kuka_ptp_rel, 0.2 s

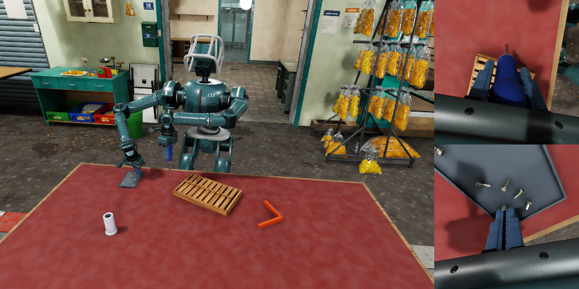R joints 70 52 -90 88 -91 83 51, 435 -284 777, -23 6 -97, -26 -97 0, 2. L joints 90 -1 -85 71 -91 94 -28, 471 -73 953, -1 -1 -100, -99 16 1, 36. Torso joints 360. Base. Camera 1544 399 1625, -87 -18 -47, -22 98 3

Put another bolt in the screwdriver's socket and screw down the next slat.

R: PTP_REL {A1 0.09, A2 0.03, A3 0.04, A4 0.05, A5 0.06, A6 0.15, A7 0.01}
R: GRIP(0.0)
L: GRIP(0.0)
